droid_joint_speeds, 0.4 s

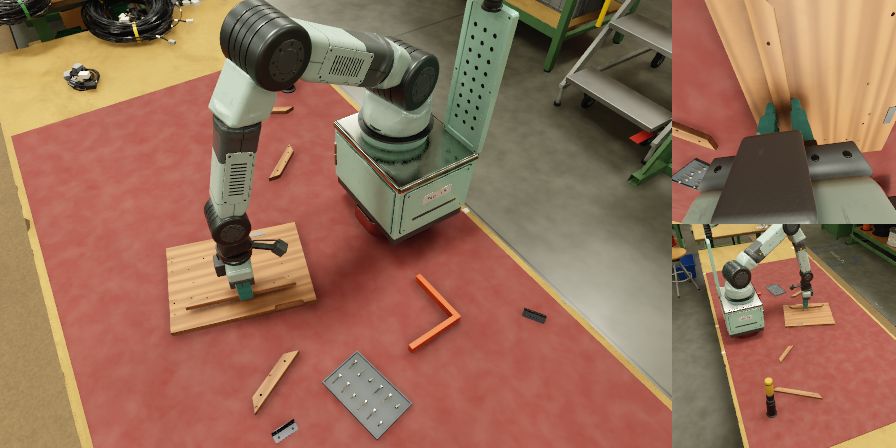R joints -15 54 -6 113 20 14 8, 423 42 798, 1 0 -100, -27 -96 0, 22. Camera 552 655 1690, -33 -57 -76, -86 51 -1

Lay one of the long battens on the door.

[0.01, 0.03, 0.01, -0.02, 0.00, -0.01, -0.01, 1.00]
